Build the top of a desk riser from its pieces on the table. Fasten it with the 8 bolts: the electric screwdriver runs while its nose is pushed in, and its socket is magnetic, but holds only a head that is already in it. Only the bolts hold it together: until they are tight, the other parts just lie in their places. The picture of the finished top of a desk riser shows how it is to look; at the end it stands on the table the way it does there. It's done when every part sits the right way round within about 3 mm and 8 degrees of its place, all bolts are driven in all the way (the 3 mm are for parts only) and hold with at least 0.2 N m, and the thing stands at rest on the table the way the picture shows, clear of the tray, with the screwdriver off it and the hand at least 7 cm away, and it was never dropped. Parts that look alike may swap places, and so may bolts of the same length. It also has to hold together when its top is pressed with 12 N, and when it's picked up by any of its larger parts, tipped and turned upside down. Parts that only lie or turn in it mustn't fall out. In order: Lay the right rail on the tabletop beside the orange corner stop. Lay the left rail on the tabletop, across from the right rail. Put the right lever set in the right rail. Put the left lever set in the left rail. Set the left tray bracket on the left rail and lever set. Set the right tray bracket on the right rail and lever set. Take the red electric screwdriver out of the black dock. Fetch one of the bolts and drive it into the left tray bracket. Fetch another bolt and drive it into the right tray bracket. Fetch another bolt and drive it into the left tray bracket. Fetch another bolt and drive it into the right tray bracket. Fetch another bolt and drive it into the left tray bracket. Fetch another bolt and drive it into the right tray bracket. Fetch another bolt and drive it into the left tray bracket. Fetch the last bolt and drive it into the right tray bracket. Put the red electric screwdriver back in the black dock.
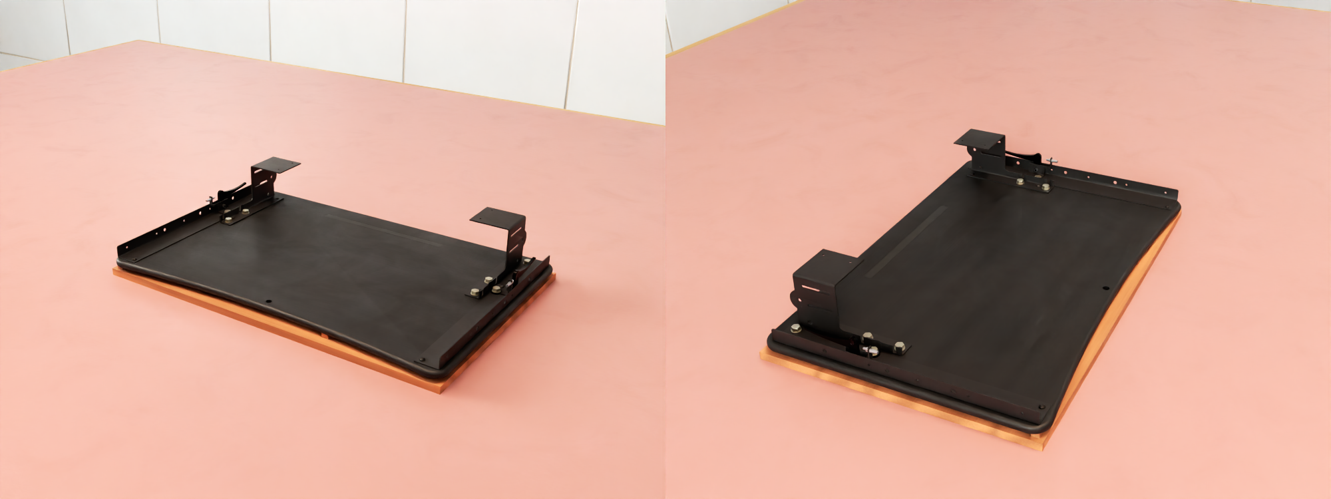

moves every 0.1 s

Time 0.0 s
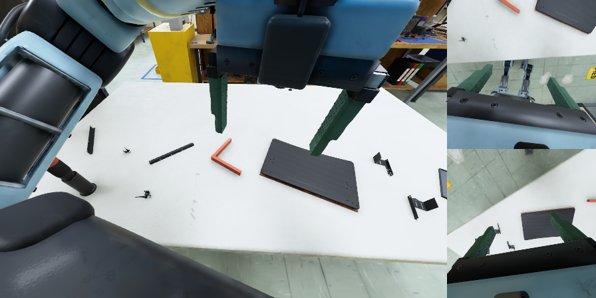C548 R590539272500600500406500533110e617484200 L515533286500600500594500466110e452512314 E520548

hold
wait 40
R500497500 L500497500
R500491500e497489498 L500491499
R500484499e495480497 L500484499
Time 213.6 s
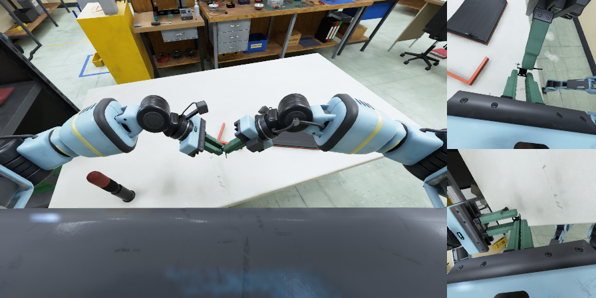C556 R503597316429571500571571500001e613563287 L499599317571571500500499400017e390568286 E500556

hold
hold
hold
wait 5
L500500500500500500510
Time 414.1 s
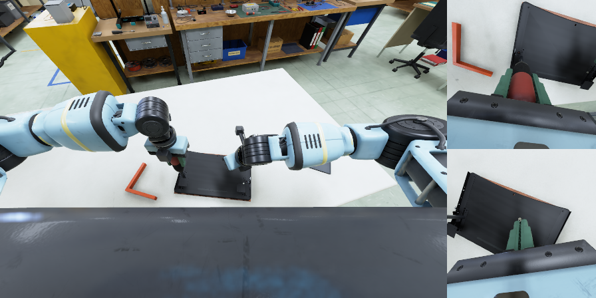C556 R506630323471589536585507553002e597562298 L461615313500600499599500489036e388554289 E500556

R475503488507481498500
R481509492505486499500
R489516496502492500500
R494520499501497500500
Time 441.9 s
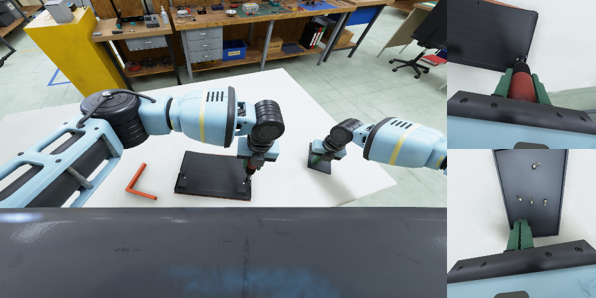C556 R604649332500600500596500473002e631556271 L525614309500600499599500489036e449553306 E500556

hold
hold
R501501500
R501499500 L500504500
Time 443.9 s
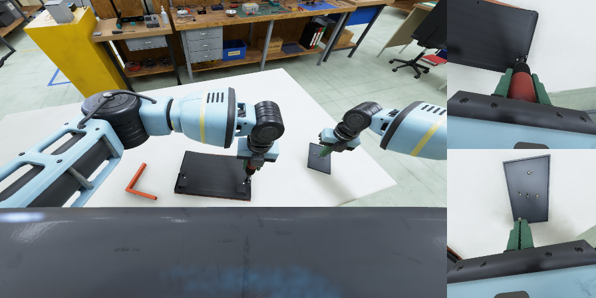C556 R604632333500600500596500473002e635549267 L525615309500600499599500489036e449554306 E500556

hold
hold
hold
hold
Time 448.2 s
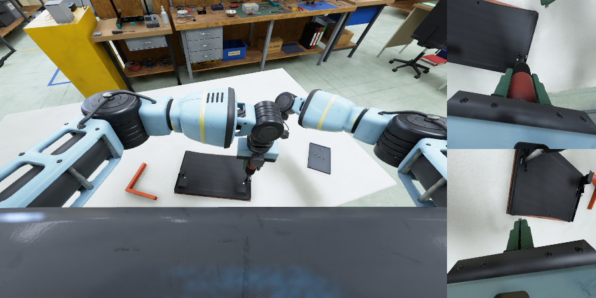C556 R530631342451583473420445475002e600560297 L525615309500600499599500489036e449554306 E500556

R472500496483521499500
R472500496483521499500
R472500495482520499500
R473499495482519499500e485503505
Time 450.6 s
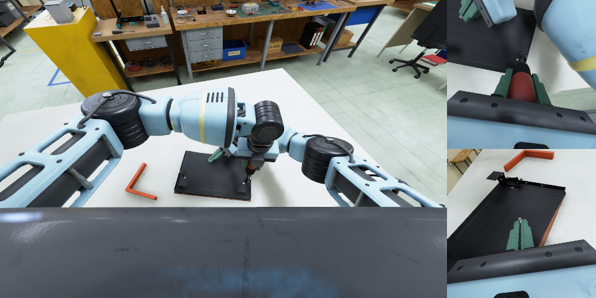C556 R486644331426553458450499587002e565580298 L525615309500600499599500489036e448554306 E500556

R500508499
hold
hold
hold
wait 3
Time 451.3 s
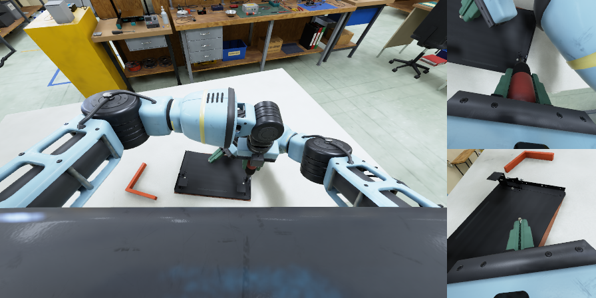C556 R486644331426552458450499587002e564580297 L525615309500600499599500489036e448554306 E500556

hold
R500509500 L500501500
L501499500
L501497500
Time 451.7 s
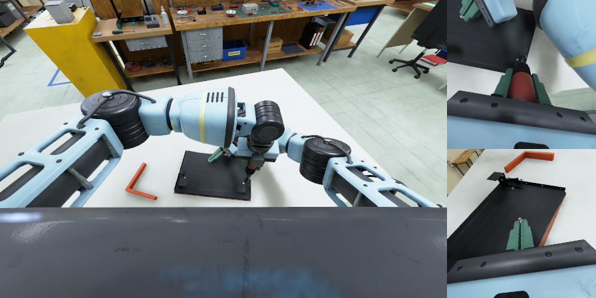C556 R486644331426552457450499586002e563580297 L525614309500600499599500489036e449554306 E500556

L501495501
L500492501
L500486500
L499481501
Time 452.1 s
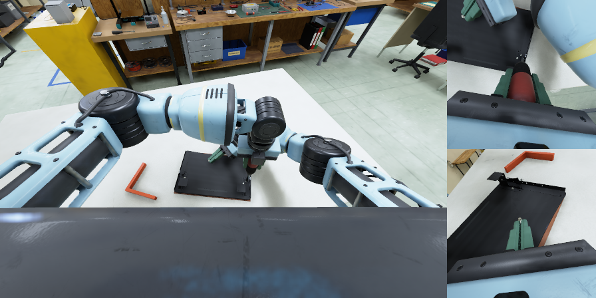C556 R486644331426552457450499586002e563580297 L525611309500600499599499489036e448552306 E500556

L500474501
R500508500 L500468501
R499506500 L499462500e500477502
R500502500 L499456501
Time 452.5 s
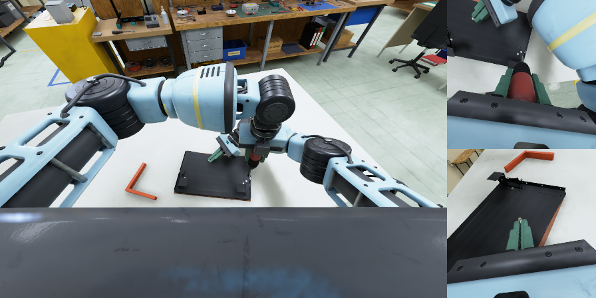C556 R486643331426552457450500586002e564580297 L525597309500600499599499489036e448545307 E500556

R501494501 L499457501
R504480503 L500466501
R506471504 L500477500
R506474502 L500489500
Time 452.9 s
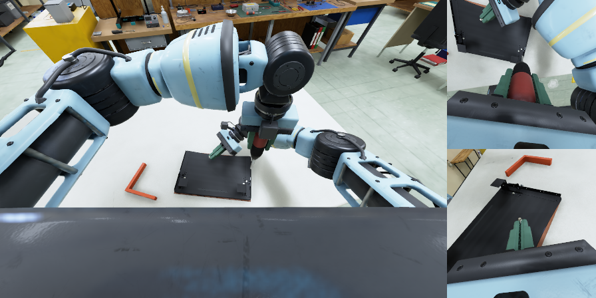C556 R488636332427554458450499587002e571576299 L525582309500600499599499489036e448537306 E500556

R504483501
R502492501
hold
hold
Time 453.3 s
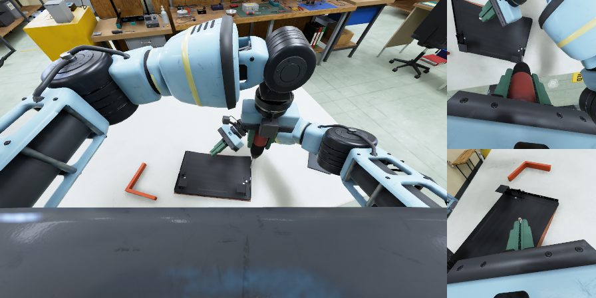C556 R489631333427553458450499587002e574574300 L525582309500600499599500489036e448537306 E500556

hold
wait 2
L495498499
L489496499
L480494499
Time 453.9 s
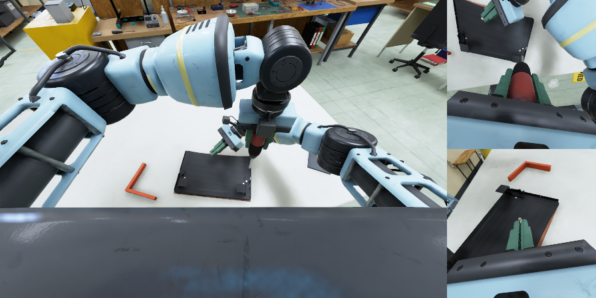C556 R489631333427553458450499587002e573574300 L523581309500600499599500489036e446537307 E500556

L471492499
L462490497e463494500
L456489496
L453488496
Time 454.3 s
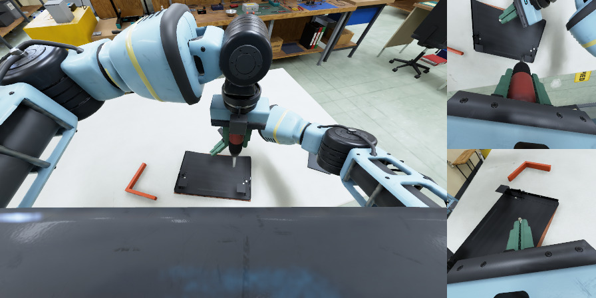C556 R489631333427553458450499587002e573574300 L507577308501600499599499489036e430535307 E500556

L452487496
L454488497e456493489
L455489497e456483485
L460490497
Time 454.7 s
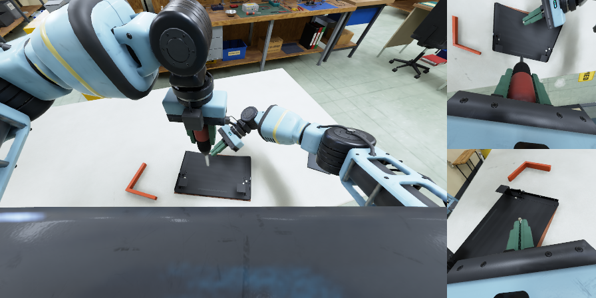C556 R489632333427553458450499587002e573574300 L486573307501600499599499489036e410532302 E500556

L466493497
L477494498e478496490
L486496500
L494498500
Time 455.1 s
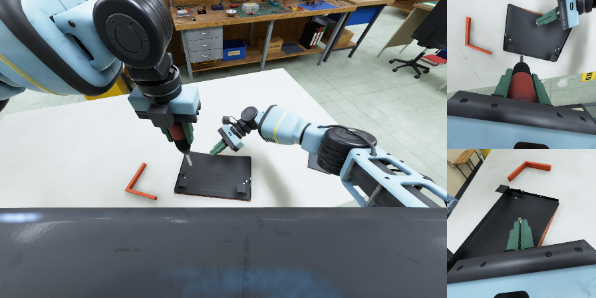C556 R489631332427553458450500587002e574574300 L475570306500600499599499489036e400530297 E500556

hold
hold
L500499500
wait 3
R500500499500501500500
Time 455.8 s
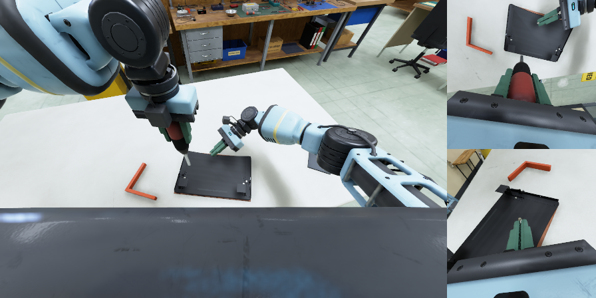C556 R489631333427553458450500587002e573574300 L475570306500600499599500489036e400530297 E500556

R499499496500503501500e510498499
R497498491500508502500
R496496486500513504500
R494494480500517505500
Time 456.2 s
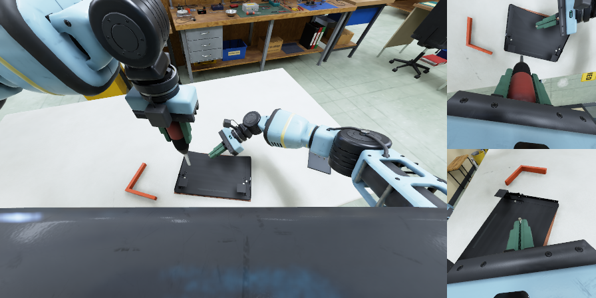C556 R488631330422552464458499591002e583574298 L475570306500600499599499489036e400530297 E500556

R492491476500521506500 L501499500
R491490473500523507500 L500501501
R491491473500524508500 L500505501
R491490475500524508500 L500509501
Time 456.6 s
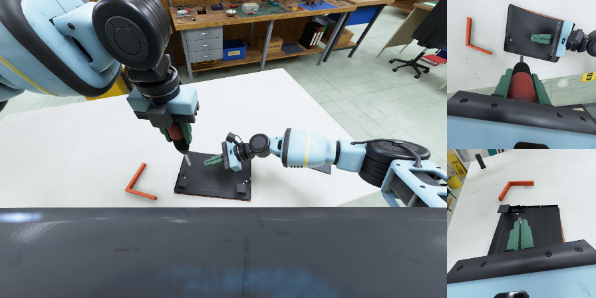C556 R484627318410543496494496600002e599575291 L475571306500600499599500489036e399530297 E500556

R492490476500523508500 L500513500
R492490477500522507500e498486507 L500515500
R493491478500522507500 L500516500
R493493480500522506500 L500515500
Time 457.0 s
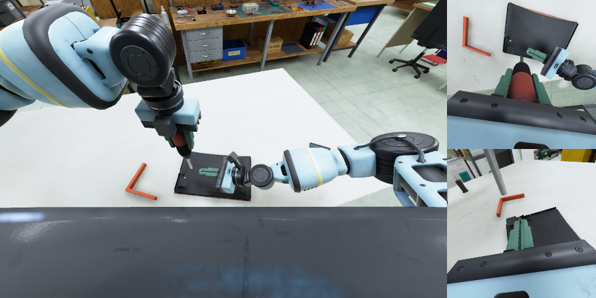C556 R480623307410532527528497596002e600571293 L475578306500600499599500489036e399534297 E500556

R492496484500519505500 L500513499
R491497490500514504500e483518499 L500510500
R490499497500509502500 L499507500
R490501501501504501500 L499504500
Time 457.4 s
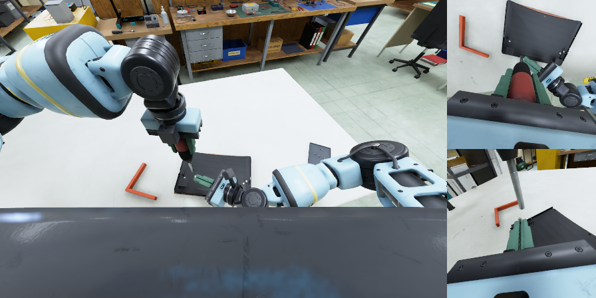C556 R476621302416528547549500587002e593578292 L475584306500600499599500489036e399537297 E500556

R493502502
R496502502500501500500
hold
hold
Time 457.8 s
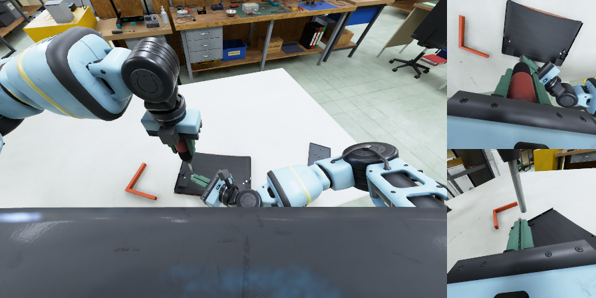C556 R474622303417527548550500587002e590580292 L475584306500600499599500489036e399537297 E500556

hold
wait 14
L500499499500499500500
L500500498500494500500
L500501497500488500500
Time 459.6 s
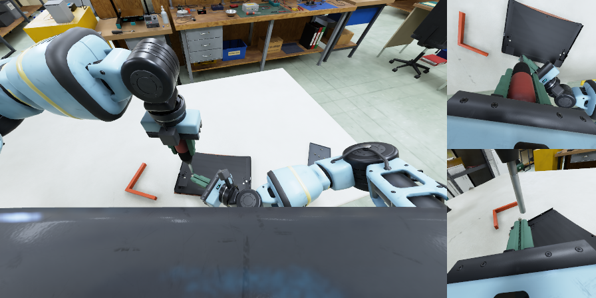C556 R474622303417527548550500587002e590580292 L475584306500600499600500495036e399537297 E500556

L499502495500481500500
L498503495500477500500
L498503496500475500500
L499502497500476500500
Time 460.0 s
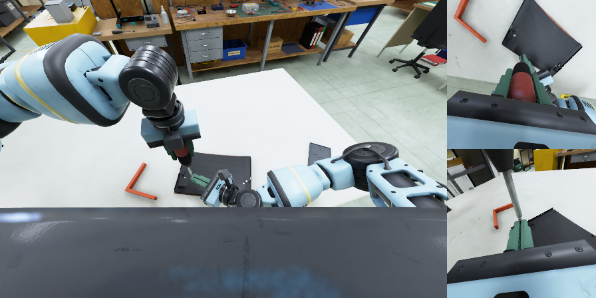C556 R474622303417527548550500587002e591580292 L474586304501600499595500530036e397538297 E500556

L500501499500481500500e499497500
L501501500500488500500
L501501500500501500500
L500500500500514500500
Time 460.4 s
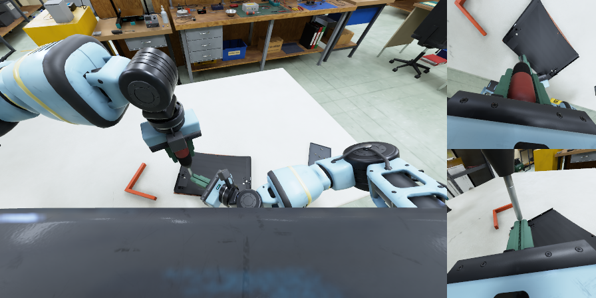C556 R474621303417527548550500587002e590579292 L474586303501600499591500541036e397537296 E500556

L499500500500522500500
L499500500500526500500
L499500499500527500500
L500499499500527500500
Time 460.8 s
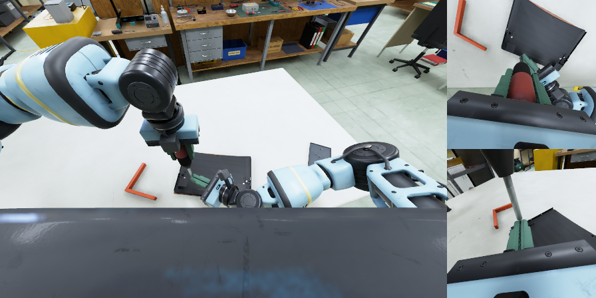C556 R474622303417527548550500587002e590579292 L474587303501600499600499505036e397539296 E500556

L501499499500527501500e502498500
L502500499500527501500
L502500500500527500500
L501501501499527500500
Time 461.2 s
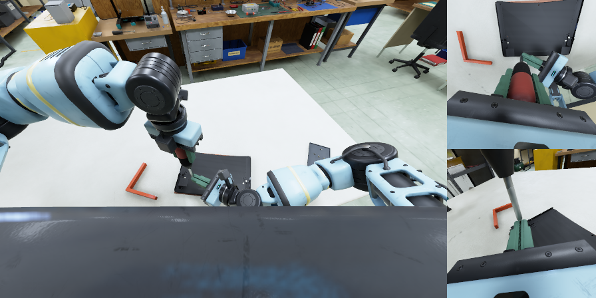C556 R474623303417528548550500587002e590580292 L474588304499600499593500464036e398540297 E500556

L500498502500527499500
L499498501500522499500
L499499501500502500500
L498500500501482500500e497497499
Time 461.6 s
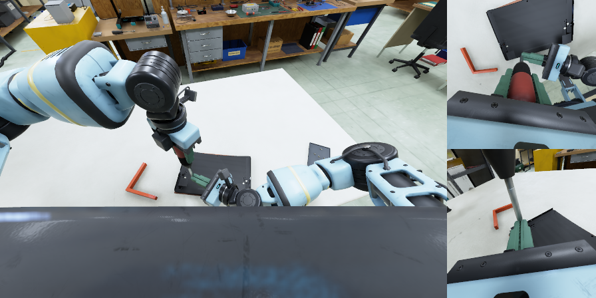C556 R474622304417527548550500586001e590580292 L474588304500600498584499445036e398541297 E500556

L499499499501473500500
L500498499501472500500
L501498499500473501500
L501499499500473500500
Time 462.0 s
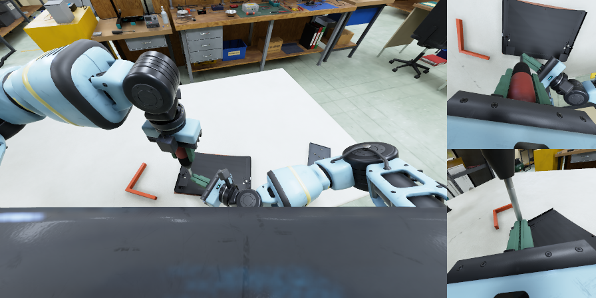C556 R474622303417527548550500587001e590580292 L474588304500600499598500480036e398540297 E500556

L501500500500473500500
L501499500500473500500e500496500
L501499500500473500500
L501499500500473500500
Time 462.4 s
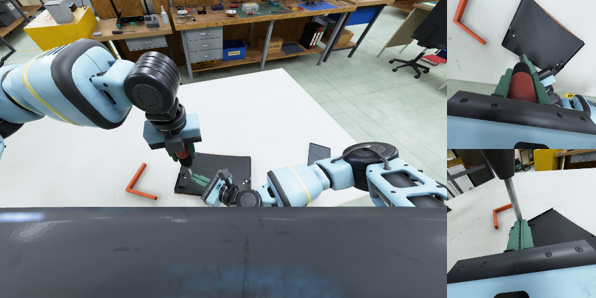C556 R474622303417527548550500587001e591580292 L474588304500600499598500521036e398539297 E500556

L500500500500473499500
L500499500500476499500
L500499499500486500500
hold
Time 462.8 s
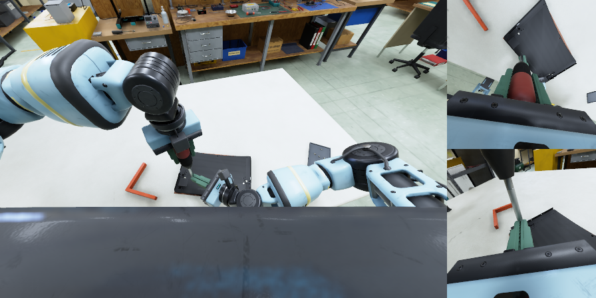C556 R474622303417527548550500587001e591580292 L474588304500600499585500552036e398539297 E500556

hold
L500499500500500499500
hold
hold
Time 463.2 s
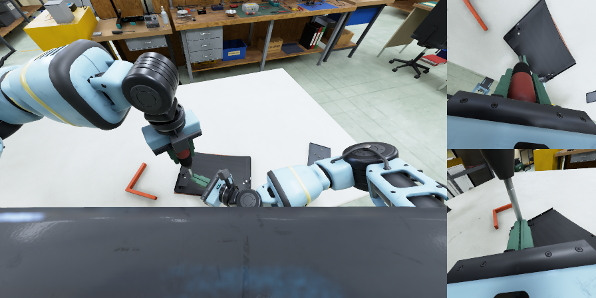C556 R474622303417527548550500587001e590580292 L474588304501600499585500552036e397539297 E500556

hold
hold
hold
hold
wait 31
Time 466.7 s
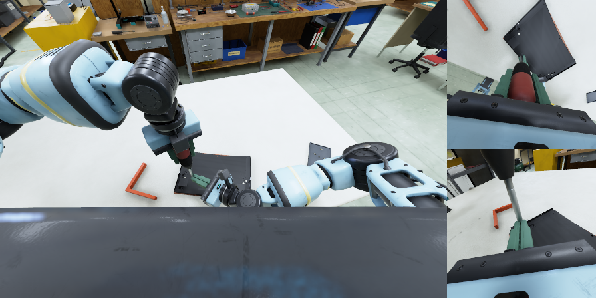C556 R474622303417527548550500587001e591580292 L474588304501600499585500552036e397539297 E500556

R500500500500500500514
R500500500500500500507
R500500500500500500509 L500498500
hold
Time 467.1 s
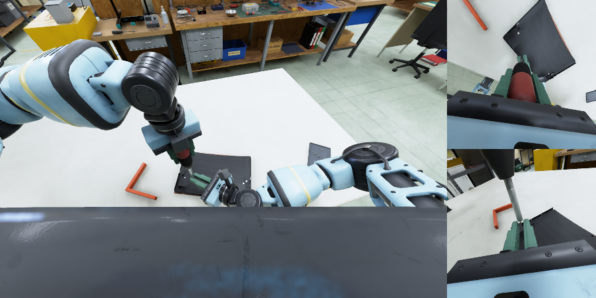C556 R474622303417527548550500587010e590580292 L474588304501600499585499552036e397539297 E500556

hold
R502500499 L500498500
R505499498 L499496500
R509498497500499500500 L499494500
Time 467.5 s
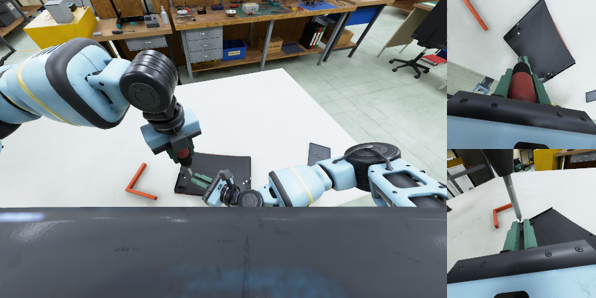C556 R475622303417527548550500587010e592580292 L474587304501600499585499552036e397539296 E500556

R513498498501498499500 L498494501500502501500
R521499501503495496500 L495497505500507501500
R528500503505490493500 L491501509500512500500
R536502508506486490500e533464500 L485507514500517500500
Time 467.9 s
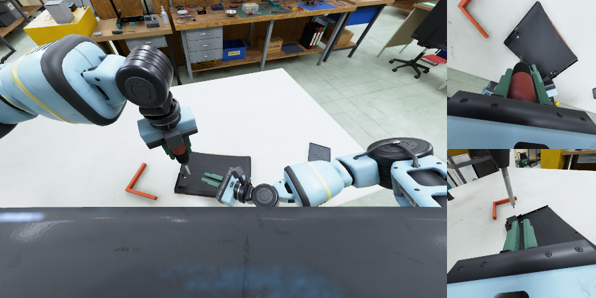C556 R486622303414531540540491591010e601573291 L471587306501600499592500540036e395539296 E500556

R542504511507483488500 L481511517500522500500e486505492
R545506513508481486500 L479514519500525500500
R546506514509480486500 L479516519500525500500
R547507514509480486500 L482519515500522500500
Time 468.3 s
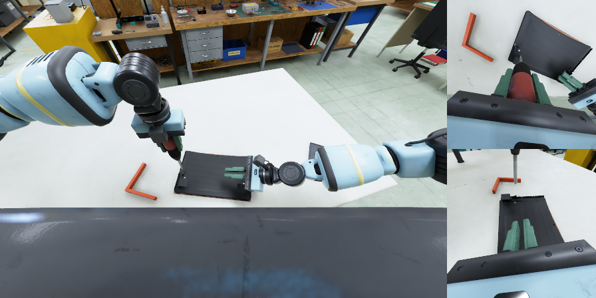C556 R506624309413545521509474596010e616558286 L462594314501600498600499505036e389542291 E500556

R549509515509481485500 L486522512500517500500
R549508516508481485500 L490524508500511500500
R549506517508480485500 L494526504500507500500e498509497
R548505516509480486500 L498522502
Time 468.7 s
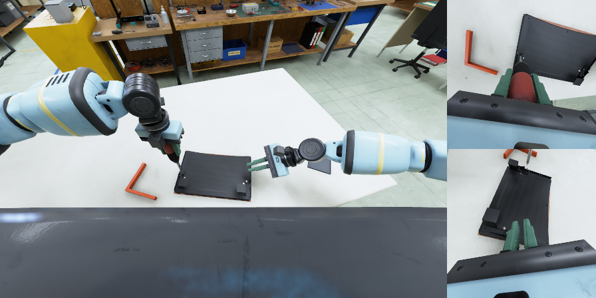C556 R528627316422563503474463589010e626556277 L458605317500600498599499489036e387547289 E500556

R548505517509481486500 L501517501
R548507516508481486500e502489500 L501512499
R548507517508480486500 L500506499
R548505518509480485500 L500502500
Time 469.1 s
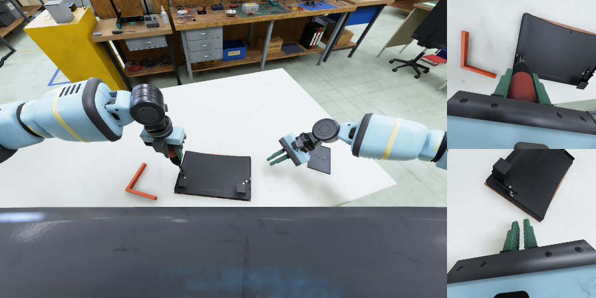C556 R550630324438578492442461571010e628552276 L459610318501600498599499489036e387550289 E500556

R549504518509481485500 L500500500
R549503519509481486500e497489506
R549504519508480485500
R549505519509480485500
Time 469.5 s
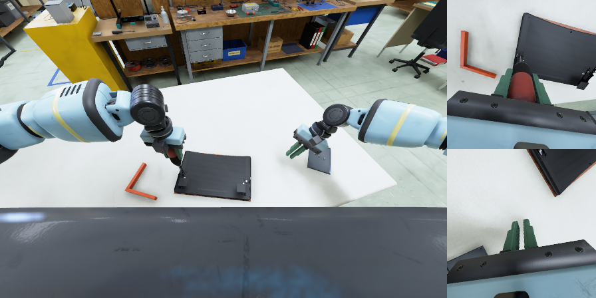C556 R572631332460591488416469545010e627548278 L459610318501600498599499489036e387550289 E500556

R549505519509480486500
R550505519509481485500
R550504520509481485500e497493505
R549504520509481486500
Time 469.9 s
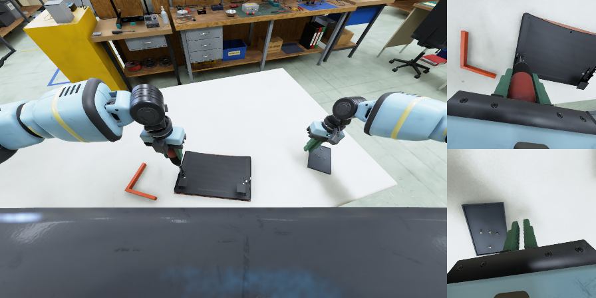C556 R592633339480598491403482519010e627546279 L459610318501600498599499489036e387550289 E500556

R545506519508482487500
R537509515507485489500
R527513510505489492500
R515514506503494495500
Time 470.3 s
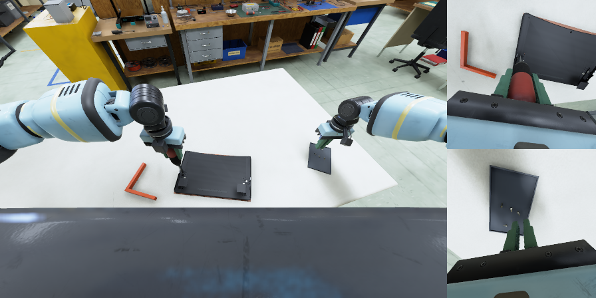C556 R609637346498600499400498495010e626547279 L459610317501600498599499489036e387550289 E500556

R505514503502497497500
R501511501e496502503
R500507500
R500503500
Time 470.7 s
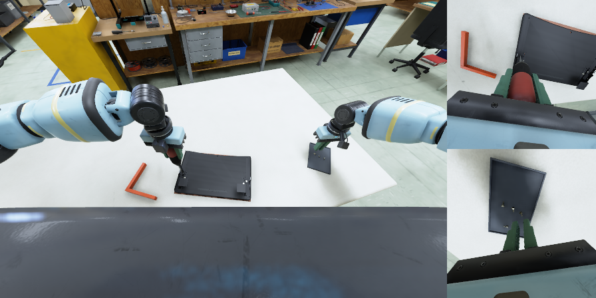C556 R610641347500600500400500493010e625548281 L459610318501600499599499489036e387550289 E500556

hold
hold
hold
hold
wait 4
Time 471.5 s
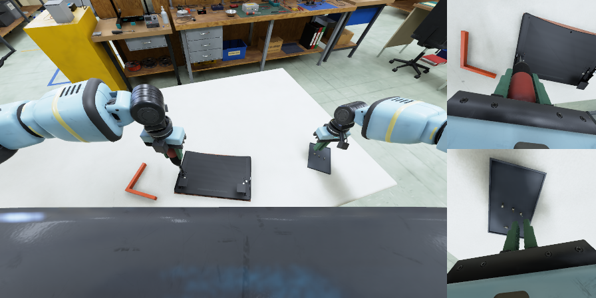C556 R610642346500600500400500493010e624549281 L459610318501600498599499489036e387550289 E500556

hold
hold
hold
hold
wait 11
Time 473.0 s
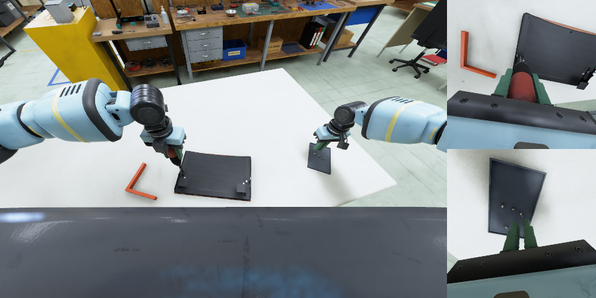C556 R610642346500600500400500493010e624549281 L459610318501600498599499489036e387550289 E500556

hold
hold
R500502500500501500500 L500499499
R500504500500503500500 L499500498
R500507500500505500500 L498502497
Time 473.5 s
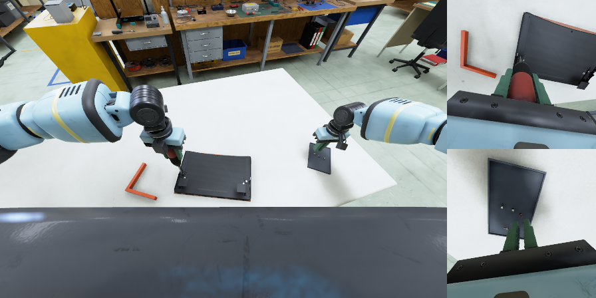C556 R610643346500600500400500496010e624549281 L458610317501600498599499489036e387550289 E500556

R499510500500507500500 L498502496
R499511500500507500500 L499502497
R500510499500504500500 L499501499
R501507499501502500500 L500500499
